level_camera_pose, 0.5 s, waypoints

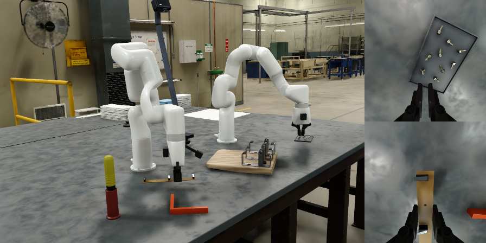R -39 480 1323, 0 100 0, 7 0 -100, 26. L 702 479 1993, 1 100 0, 100 -1 -8, 11. Camera 538, -1 19 98, 100 4 0
R490620581500600500507500400026 L675620748501600500600499492011

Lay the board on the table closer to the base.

R516621598500600500513500401000
